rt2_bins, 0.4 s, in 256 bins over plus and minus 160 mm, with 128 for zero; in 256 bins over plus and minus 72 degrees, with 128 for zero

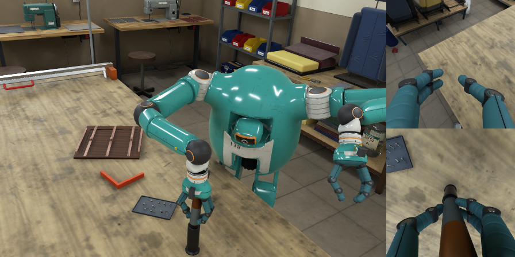R 559 -87 144, 0 0 -100, 9 100 0, 20, tips 0 -20 143, 12 17 145, -12 18 145. L 480 337 285, 63 13 -77, 21 -98 0, 28, tips 0 23 146, 12 -22 147, -12 -22 147. Base. Camera 1363 127 890, -85 -25 -47, -30 95 5

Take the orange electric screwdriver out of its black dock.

0 128 129 168 128 128 128 245 128 128 128 128 128 128 128 128 128 128 128 128 128 128 128 199 128 128 128 128 128 128 128 128 128 128 128 128
